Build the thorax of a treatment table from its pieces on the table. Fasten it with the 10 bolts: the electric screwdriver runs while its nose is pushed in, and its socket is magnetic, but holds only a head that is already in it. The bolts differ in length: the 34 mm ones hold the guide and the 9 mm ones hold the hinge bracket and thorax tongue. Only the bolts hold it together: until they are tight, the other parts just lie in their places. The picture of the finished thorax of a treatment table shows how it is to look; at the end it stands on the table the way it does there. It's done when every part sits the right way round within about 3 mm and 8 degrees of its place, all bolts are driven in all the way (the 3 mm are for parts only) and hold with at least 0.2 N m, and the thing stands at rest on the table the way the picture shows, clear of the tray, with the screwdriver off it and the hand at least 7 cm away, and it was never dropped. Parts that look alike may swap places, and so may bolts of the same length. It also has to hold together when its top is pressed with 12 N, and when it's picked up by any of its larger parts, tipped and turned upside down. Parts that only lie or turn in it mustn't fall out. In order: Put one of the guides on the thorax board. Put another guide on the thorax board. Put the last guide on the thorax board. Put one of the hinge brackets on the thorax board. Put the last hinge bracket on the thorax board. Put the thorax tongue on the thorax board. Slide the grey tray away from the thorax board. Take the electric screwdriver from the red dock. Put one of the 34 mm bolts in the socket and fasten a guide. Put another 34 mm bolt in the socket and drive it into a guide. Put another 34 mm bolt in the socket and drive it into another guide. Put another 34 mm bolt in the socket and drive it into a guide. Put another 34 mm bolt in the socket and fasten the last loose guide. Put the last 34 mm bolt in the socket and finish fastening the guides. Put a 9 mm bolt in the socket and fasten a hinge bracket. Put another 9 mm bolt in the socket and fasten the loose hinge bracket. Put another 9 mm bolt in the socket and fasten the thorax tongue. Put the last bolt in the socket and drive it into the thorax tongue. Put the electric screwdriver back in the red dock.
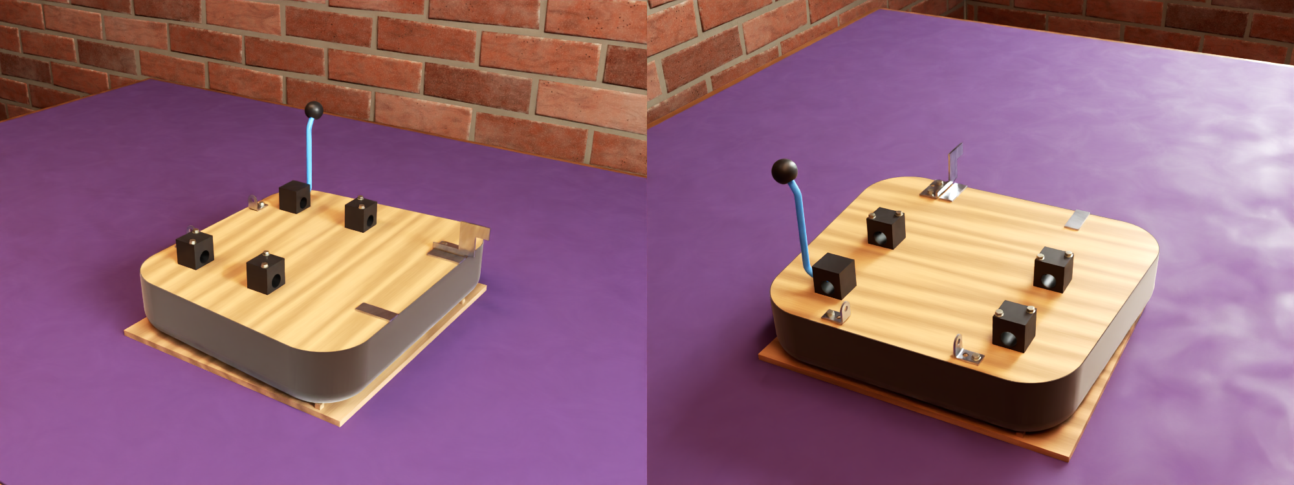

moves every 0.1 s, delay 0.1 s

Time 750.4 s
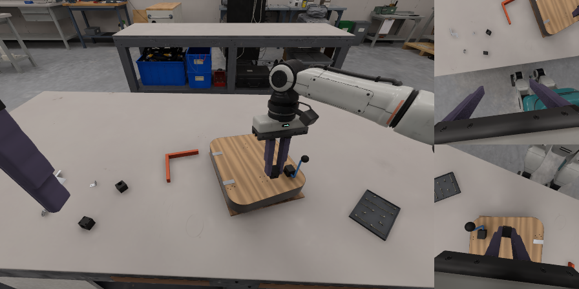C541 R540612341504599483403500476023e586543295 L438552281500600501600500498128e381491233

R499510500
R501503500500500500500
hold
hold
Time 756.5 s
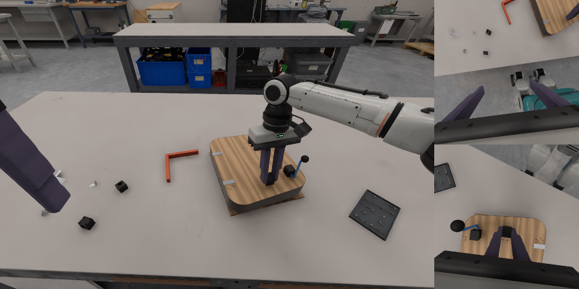C541 R539616342504598483403499474023e584545296 L438552281500600501600500498128e381491233

R497505511
R497506509
R498506506
R499505504e495498501
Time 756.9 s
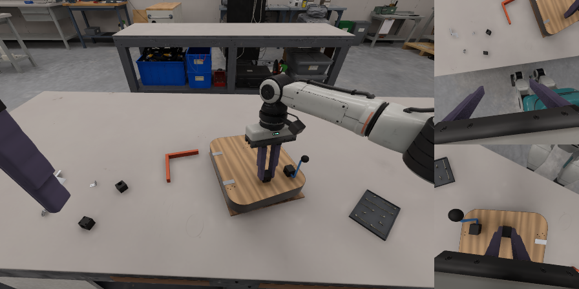C541 R537619346504598483403499474023e579546297 L438552281500600501600500498128e381491233

R500504502
R500503501
R500504500
hold
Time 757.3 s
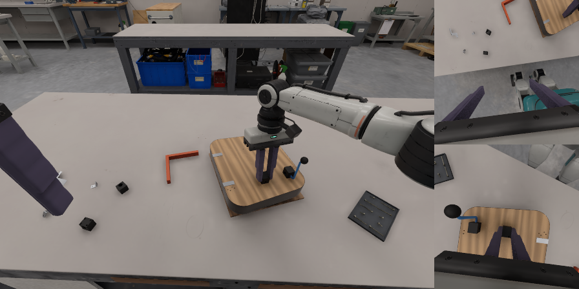C541 R537622347504599483403499474023e578547297 L438554281500600501600500498128e380492233

R500503500
hold
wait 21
R500503500500500500515
R500503500500500500511
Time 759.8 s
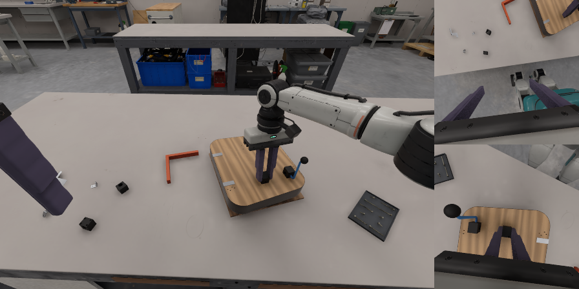C541 R537622347504598483403500474023e578547297 L438554281500600501600500498128e380492233

hold
hold
hold
hold
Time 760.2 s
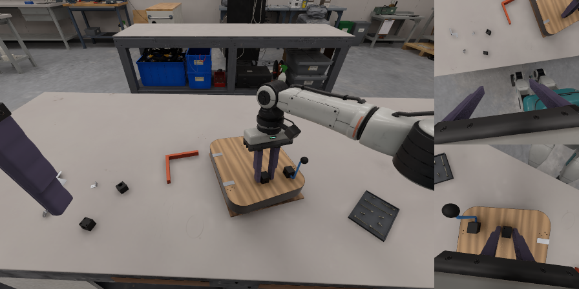C541 R537623347504598483403500474034e578548297 L438554281500600501600500498128e380492233

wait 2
R500499500
R500496500
R499492501500500500505
R500488502
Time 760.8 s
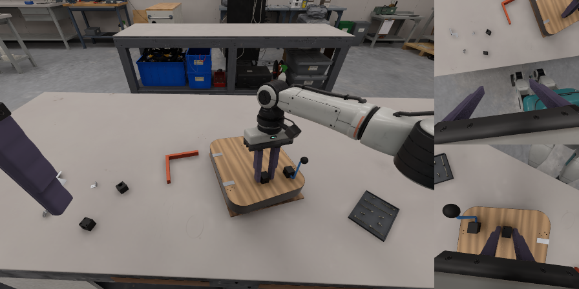C541 R537621347504598483403500474034e578547297 L438554281500600501600500498128e380492233

R500485502500500500517
R500486502
R500489502500500500504
R499492502
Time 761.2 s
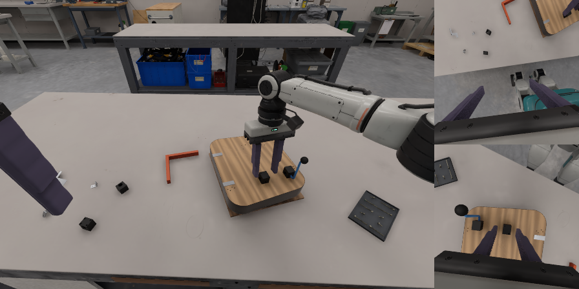C541 R537615348504598483403500474056e578544298 L438554281500600501600500498128e380492233

R499495501
R500497500
hold
hold
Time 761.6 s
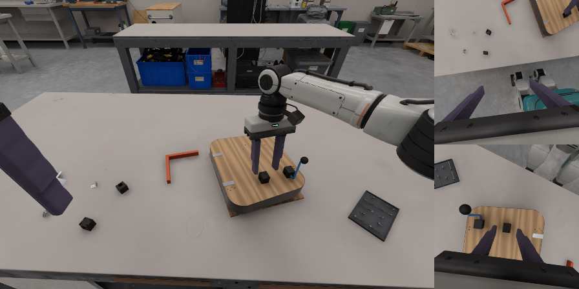C541 R537613348504599483403500474056e578544298 L438554281500600501600500498128e380492233

hold
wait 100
L501500500500499499500
L504500501500497497500
L508501502501494494500
